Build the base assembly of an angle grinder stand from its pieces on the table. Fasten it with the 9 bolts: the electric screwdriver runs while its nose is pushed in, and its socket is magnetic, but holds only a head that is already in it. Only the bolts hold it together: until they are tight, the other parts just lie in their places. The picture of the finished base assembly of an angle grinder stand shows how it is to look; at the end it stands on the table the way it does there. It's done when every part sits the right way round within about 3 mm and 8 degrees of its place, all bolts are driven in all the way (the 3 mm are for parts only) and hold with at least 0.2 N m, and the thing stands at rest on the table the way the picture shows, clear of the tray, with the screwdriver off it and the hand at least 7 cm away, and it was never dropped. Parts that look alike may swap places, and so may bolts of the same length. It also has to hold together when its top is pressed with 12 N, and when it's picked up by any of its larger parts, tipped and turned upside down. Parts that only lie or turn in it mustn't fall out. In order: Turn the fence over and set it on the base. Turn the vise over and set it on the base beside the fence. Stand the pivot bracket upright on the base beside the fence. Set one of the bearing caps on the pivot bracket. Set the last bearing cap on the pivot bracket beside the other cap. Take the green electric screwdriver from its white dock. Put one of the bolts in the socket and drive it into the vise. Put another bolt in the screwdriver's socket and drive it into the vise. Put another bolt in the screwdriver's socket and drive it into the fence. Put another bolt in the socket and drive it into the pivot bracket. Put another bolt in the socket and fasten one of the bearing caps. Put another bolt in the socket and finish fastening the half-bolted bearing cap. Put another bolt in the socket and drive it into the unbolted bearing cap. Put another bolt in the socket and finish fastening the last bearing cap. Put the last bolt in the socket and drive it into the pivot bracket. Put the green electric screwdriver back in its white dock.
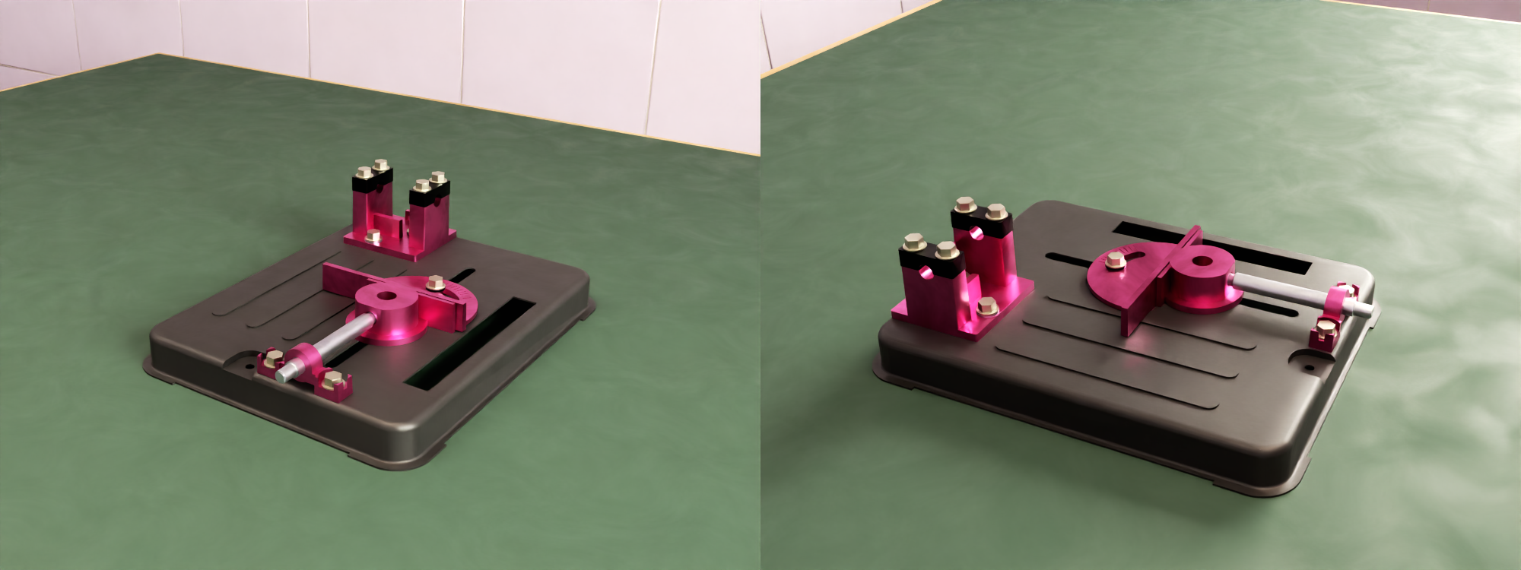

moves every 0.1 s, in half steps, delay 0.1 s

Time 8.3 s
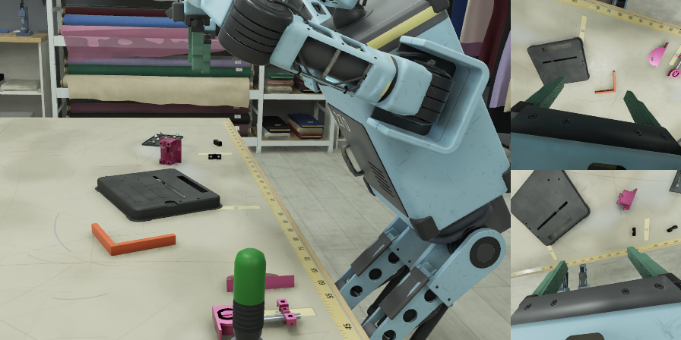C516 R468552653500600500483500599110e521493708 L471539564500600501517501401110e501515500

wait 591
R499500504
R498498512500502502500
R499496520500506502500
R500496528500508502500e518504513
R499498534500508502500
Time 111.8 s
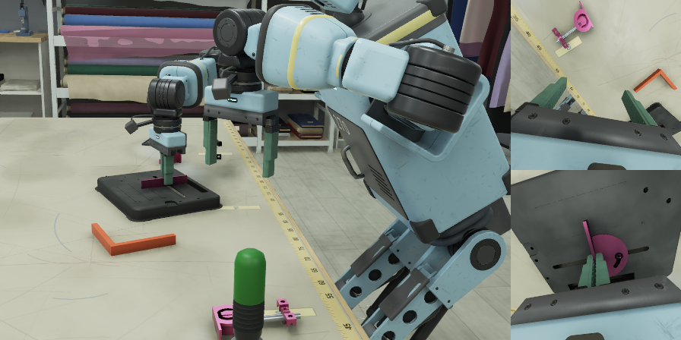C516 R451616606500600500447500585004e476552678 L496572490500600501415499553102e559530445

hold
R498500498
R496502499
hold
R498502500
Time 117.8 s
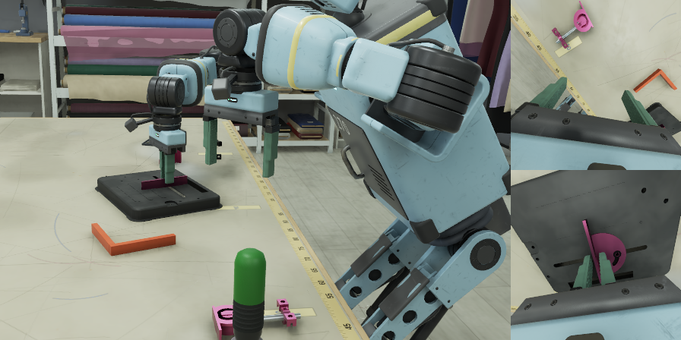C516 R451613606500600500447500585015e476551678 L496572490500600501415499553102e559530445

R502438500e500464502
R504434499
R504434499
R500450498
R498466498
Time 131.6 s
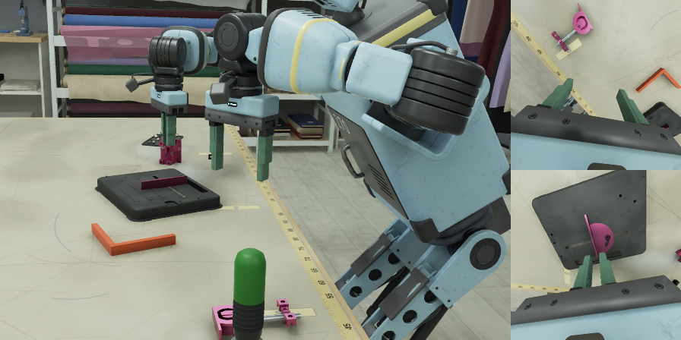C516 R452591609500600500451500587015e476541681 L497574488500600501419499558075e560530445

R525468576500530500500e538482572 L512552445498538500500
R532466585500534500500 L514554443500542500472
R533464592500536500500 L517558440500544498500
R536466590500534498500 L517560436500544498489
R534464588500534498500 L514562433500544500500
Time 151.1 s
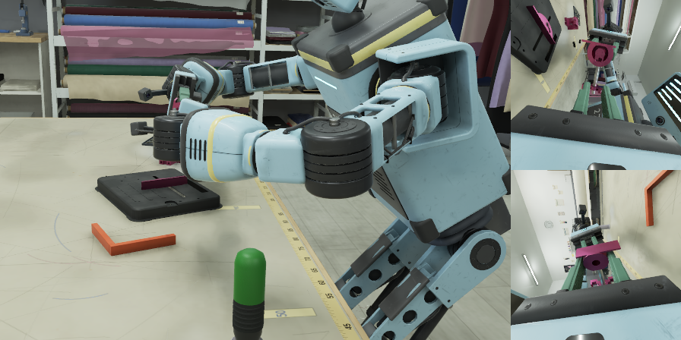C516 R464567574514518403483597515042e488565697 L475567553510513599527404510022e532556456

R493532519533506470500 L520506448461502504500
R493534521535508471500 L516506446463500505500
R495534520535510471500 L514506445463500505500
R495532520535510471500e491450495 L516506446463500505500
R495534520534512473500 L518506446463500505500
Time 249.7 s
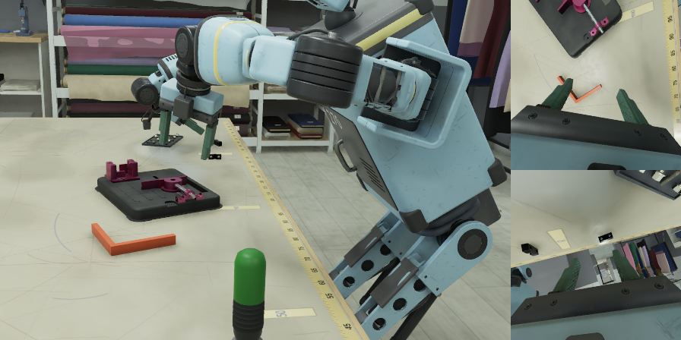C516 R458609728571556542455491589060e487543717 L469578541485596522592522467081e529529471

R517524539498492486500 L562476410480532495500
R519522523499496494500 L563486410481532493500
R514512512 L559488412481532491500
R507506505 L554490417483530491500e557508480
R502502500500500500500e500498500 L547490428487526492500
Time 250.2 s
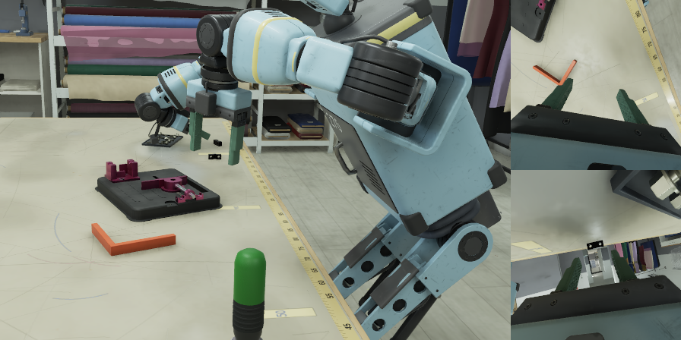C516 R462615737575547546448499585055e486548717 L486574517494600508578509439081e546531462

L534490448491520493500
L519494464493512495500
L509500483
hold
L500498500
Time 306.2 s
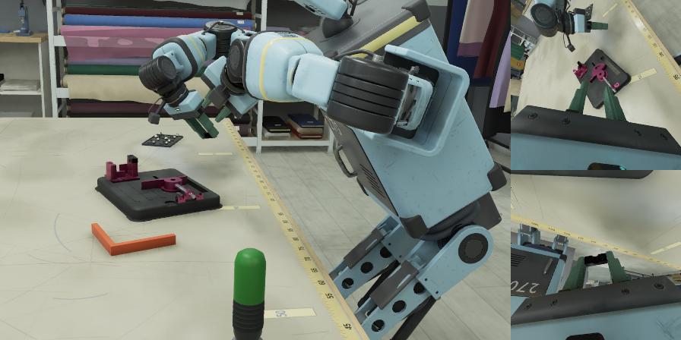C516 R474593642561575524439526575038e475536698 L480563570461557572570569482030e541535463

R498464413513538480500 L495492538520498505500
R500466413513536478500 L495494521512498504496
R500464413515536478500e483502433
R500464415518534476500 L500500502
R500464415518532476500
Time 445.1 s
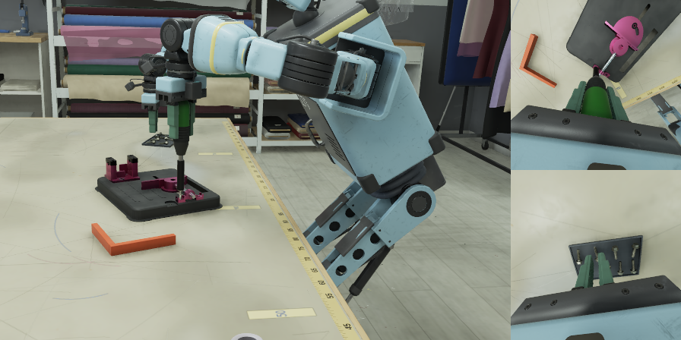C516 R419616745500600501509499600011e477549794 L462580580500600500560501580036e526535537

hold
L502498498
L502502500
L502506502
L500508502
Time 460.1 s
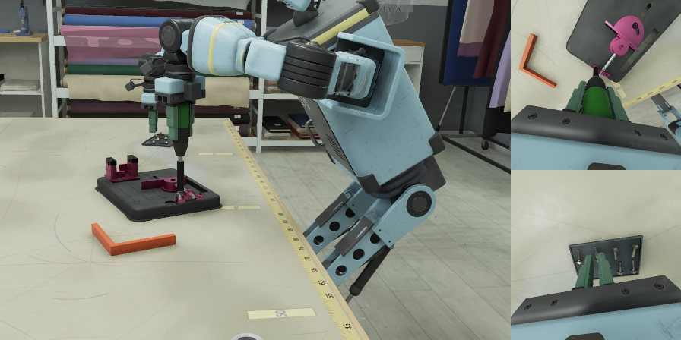C516 R419616745500600501509499600011e477549794 L462580579500600500560500580036e526536537

hold
L502500498
L504498501
L501498504
hold
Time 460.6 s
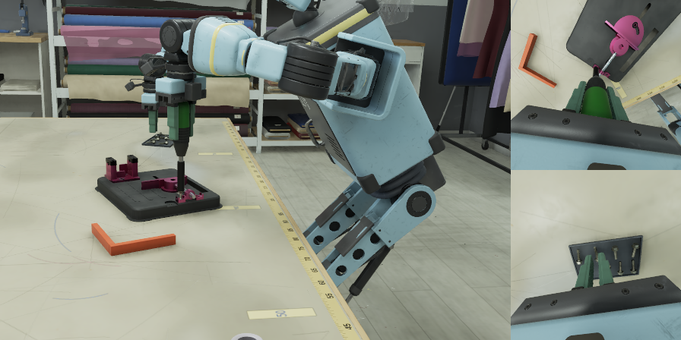C516 R419616745500600501509499600011e477549794 L462580579500600500560500580036e526536537

L495500503
L496500501
L496498499
L498498498
L501498496
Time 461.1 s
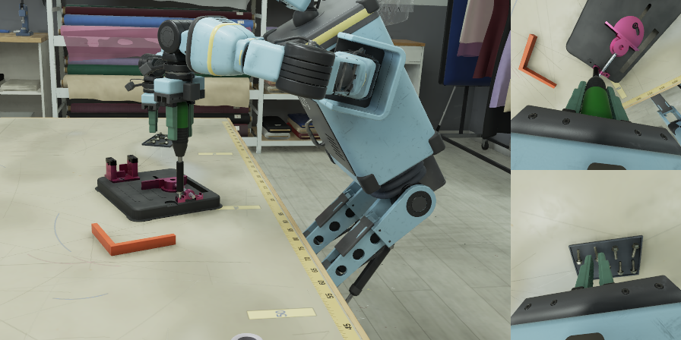C516 R419616745500600501509499600011e477549794 L461581580501600500560500580036e525536537

L502500498
L502504500
L502508502
L500508500
L500508500
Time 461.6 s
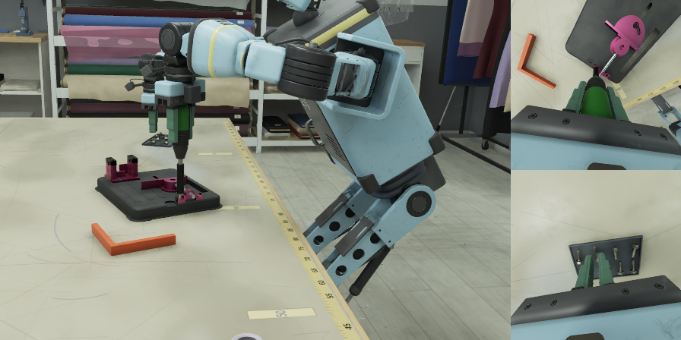C516 R419616745500600501509499600011e477549794 L462582580500600500560500580036e526537537

L500508500
L500508500
L500508500
L500498500
hold
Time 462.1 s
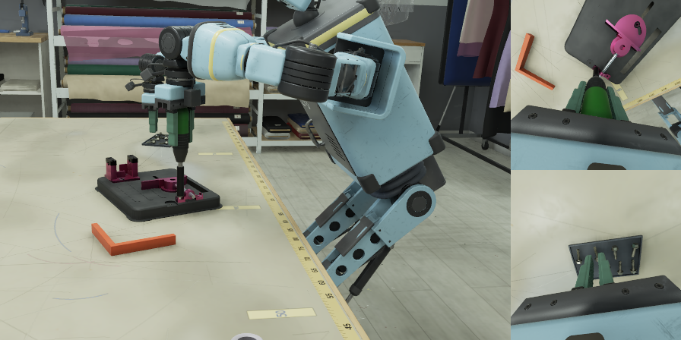C516 R419616745500600501509499600011e477549794 L462583580500600500560500580036e526537537

hold
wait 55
L500502500
L500506498
L500512498
L500516498
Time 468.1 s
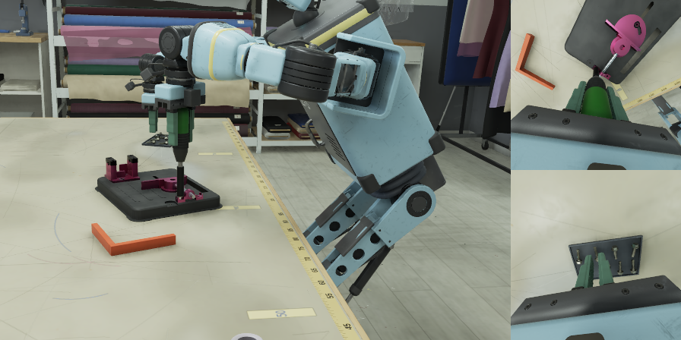C516 R419616745500600501509499600011e477549794 L462584579500600500560500580036e526538537

L500516500
L500516500
hold
hold
L500516498
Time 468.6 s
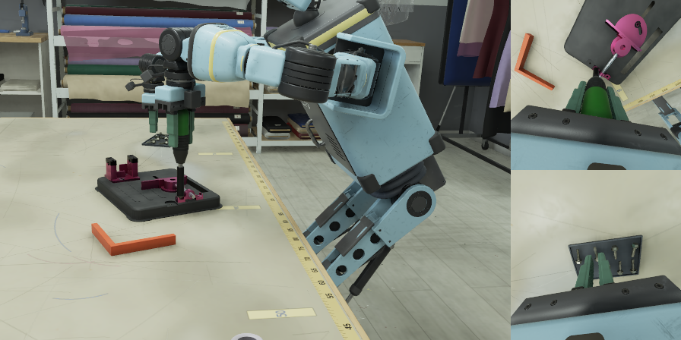C516 R419616745500600501509499600011e477549794 L462585580500600500560500580036e526538537

hold
L500516500
hold
L498516500
hold
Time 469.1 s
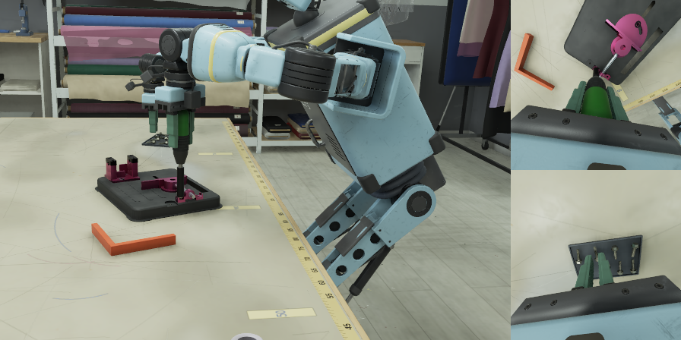C516 R419616745500600501509499600011e477549794 L462585580500600500560500580036e526538537

L500516500
L500516500
L500518500
hold
L500518498
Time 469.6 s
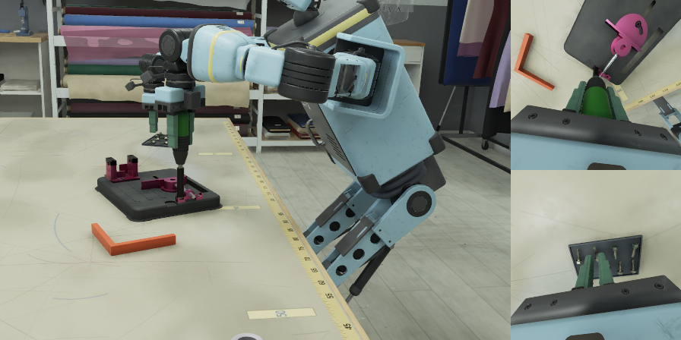C516 R419616745500600501509499600011e477549794 L462585580500600499560500580036e525538537

hold
hold
hold
hold
hold
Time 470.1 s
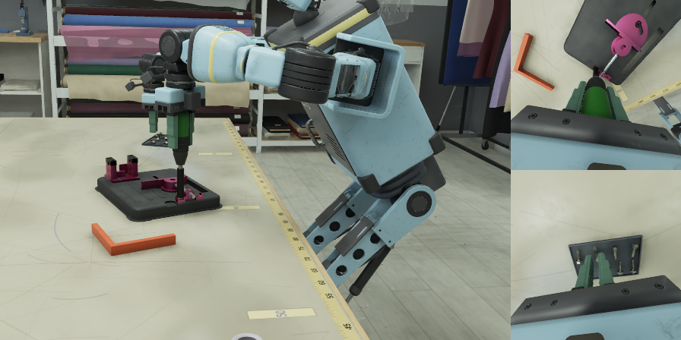C516 R419616745500600501509499600011e477549794 L462585580500600500560500580036e526538537

L498516498
L500518498
hold
L500516500
hold
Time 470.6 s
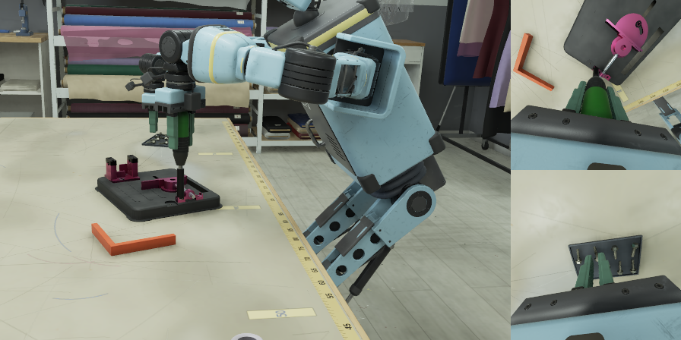C516 R419616745500600501509499600011e477549794 L462586580500600500560500580036e526539537

hold
hold
hold
hold
hold
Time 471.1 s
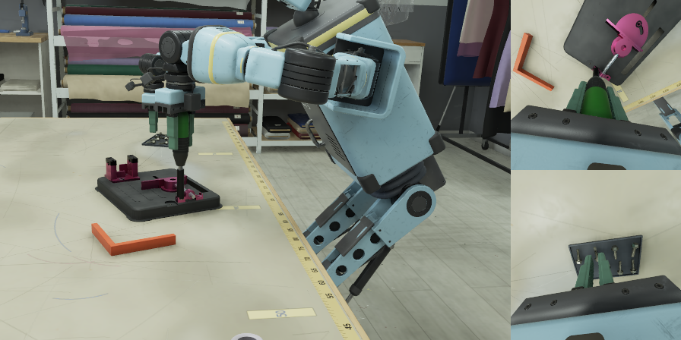C516 R419616745500600501509499600011e477549794 L462586580500600500559500581036e526539537

L498514500
hold
hold
hold
hold
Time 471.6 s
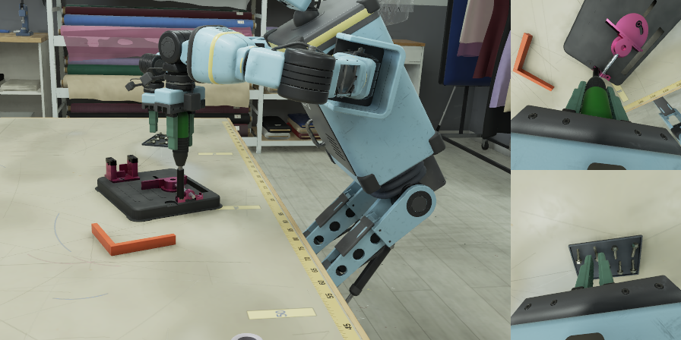C516 R419616745500600501509499600011e477549794 L462586580500600500560500580036e525539537

hold
hold
hold
hold
hold
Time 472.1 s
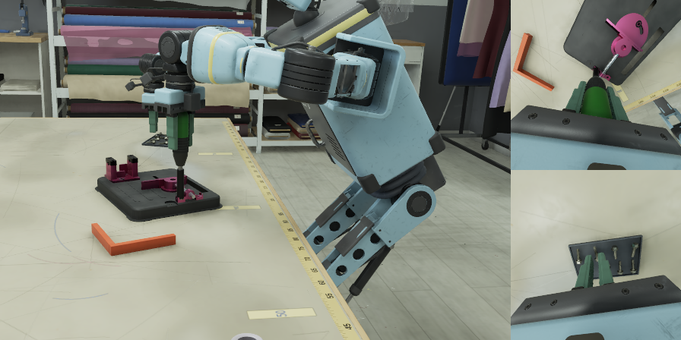C516 R419616745500600501509499600011e477549794 L462586580500600500560500580036e525539537

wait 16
R498506500 L500512500
R498512500500498500500 L500508500
R500520500500496500500 L500500500
R500526502502496500500 L500488502
R500528502 L498476502
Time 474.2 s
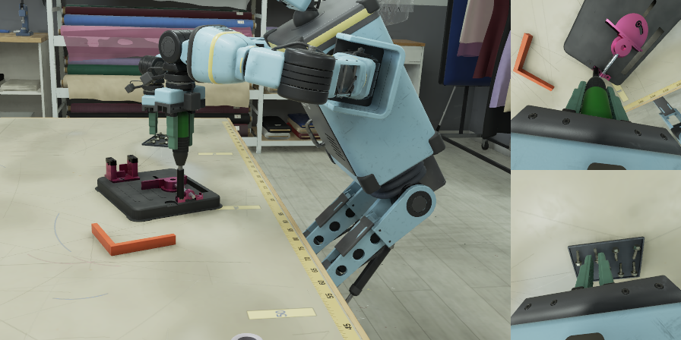C516 R419618745499600501507499600011e477550794 L462585580500600500560500580036e525538537

R500522500500498500500 L497460504502500500500
R502514500 L500448514504500503500
R502508500500498500503 L502446527503500505500
L503450549507500507500e493478507
R500502500500500500487 L504458569513500510500
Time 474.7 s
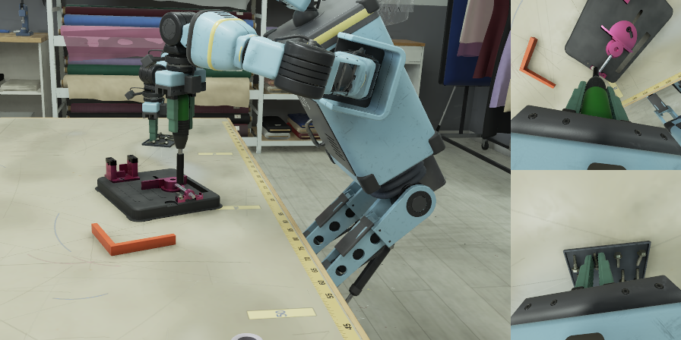C516 R419623745499600501505499600013e477552794 L462575583499600502560499580036e524535538

L504460585516500512500
L505458594518500513500
R500500500 L504460598518500513500e475478517
L504460602518500515500
L504460600518500515500
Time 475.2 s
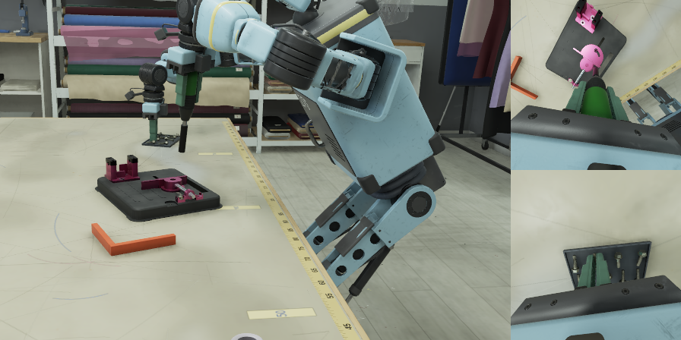C516 R419623745500600501505499600005e477551793 L463564606488598516560495580036e519530541

R502502502 L504460598518500513500
R500486498500502500500 L504456598518500513500e471476530
R503474492498504498500 L506458598518500515500
R513460480495506493500e496486497 L506460596518500515500
R518442462492512489500 L504460600518502515500
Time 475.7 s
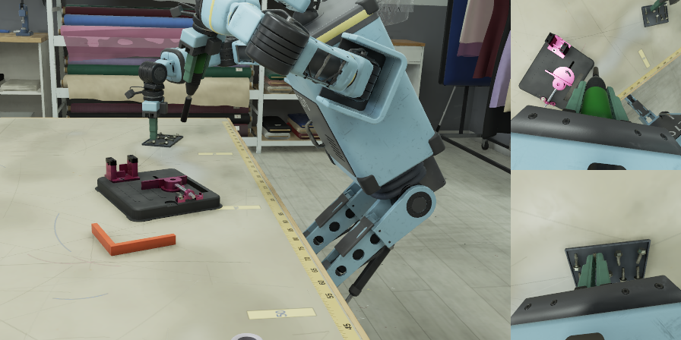C516 R420621745500600501506499600005e477552794 L464554633475592531561490579036e511525549

R529442441490518482500 L500470595516500512500
R535446428487522478500 L499476591516500512500
R536444416485526476500 L497488574513500510500
R539444413486526472500e473486466 L494504554509500507500
R537446408488526470500 L491514533
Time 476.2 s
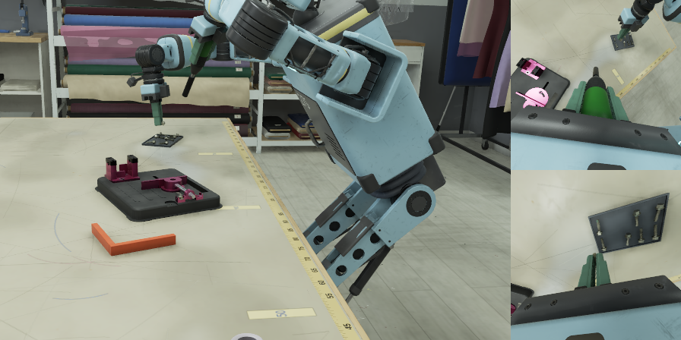C516 R427605729516598489525507597005e473547789 L464546657465583544562486577036e501519560

R532448408488526470500 L491516517
R534452408490526468500 L495512507
R535454410491526466500e474492458
R541456409491526464500
R545456410493526465500
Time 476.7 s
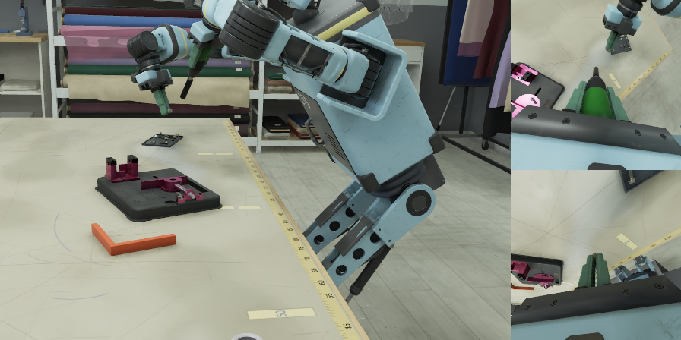C516 R437591703539588474549504587005e465545777 L462549662464582545563485576036e498520563

R543462413495522467500
R537472425494520469500
R526480443496516475500
R518488462498510484500e492500483
R509494477499506490500
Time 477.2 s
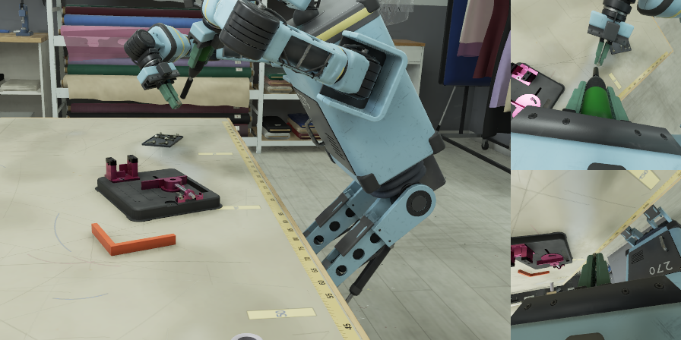C516 R447582682556573461565491575005e460546768 L462549662464582545563485576036e498520563

hold
R500498500498500500500
hold
hold
hold
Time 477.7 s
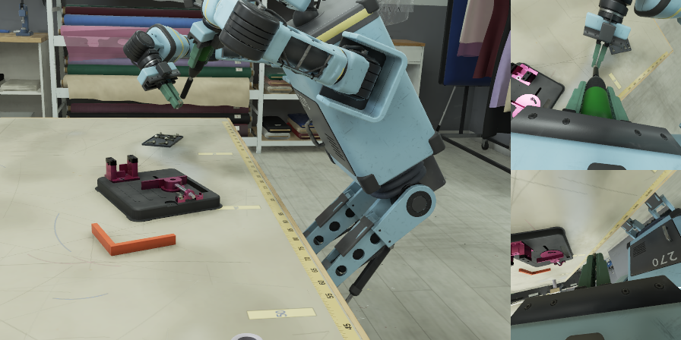C516 R449581679558570459566488574005e460546766 L462549662464582545563485576036e498520563

hold
hold
hold
hold
L500498500
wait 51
L498500500
L496506501
L495508503
L497506506
L497504506e500496502
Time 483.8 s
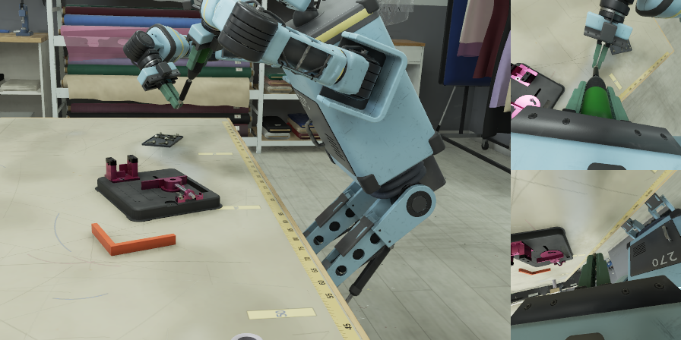C516 R449581679558570459566488574005e460546766 L461551663464581545563485576036e498521564

hold
L500502502
L500502502
L498502502497508504500
L498500500492520511500
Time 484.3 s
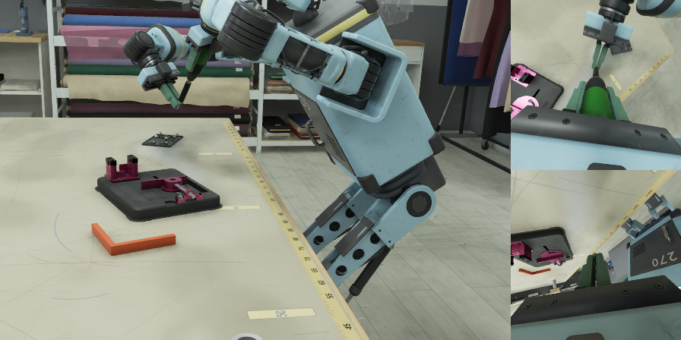C516 R449581680558570459566488574005e460546766 L461552664464582545563486576036e497521564

L500500500483538522500
L500500498475558533500
L500500498470568538500e500504498
L500500500468572540500
R500498500 L500500500468570540500
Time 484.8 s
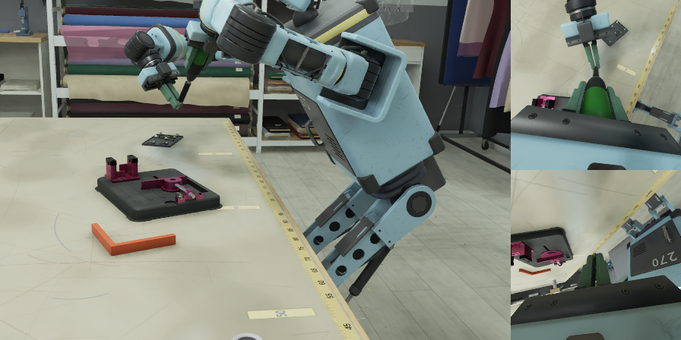C516 R448581679558570459566488574005e459546766 L461552664464581546591519538036e497522564

L498500500468570540500
L498500500468572540500e498500500
L498500500468572540500
L500500500468570540500
L500500500468570540500
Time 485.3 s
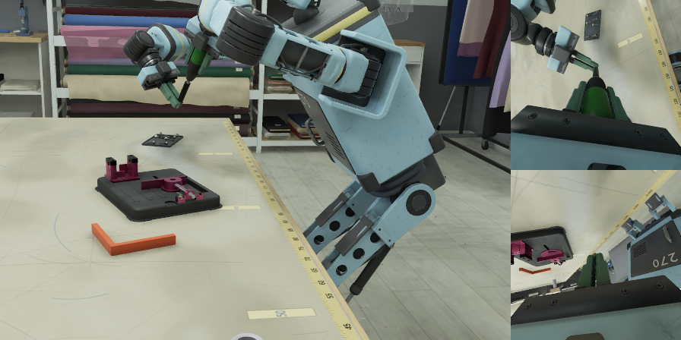C516 R448581679558570459566488574005e460545766 L461552664464581546577554466036e496523564

L498496500468570540500
L498496500468570540500
L498498500476550529500e502496502
L500500502488522514500
hold
